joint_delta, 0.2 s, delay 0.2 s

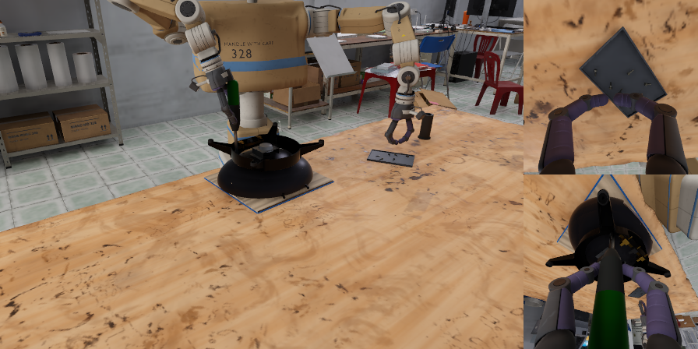R joints 123 35 -121 109 -48 15 12, 436 -172 196, 18 33 -93, -91 42 -2, 26, tips 0 -21 145, 0 21 146. L joints 102 40 -127 77 -62 14 -130, 447 396 47, 0 0 -100, 20 -98 0, 6, tips 0 12 130, 0 -11 131. Torso joints 457. Base. Camera 1518 -424 542, -86 26 -43, 30 96 0

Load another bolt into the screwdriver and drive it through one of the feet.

R499493497497493503502485t500527487i500462480 L500500500500500500500499t500499500i500500500 B500500500
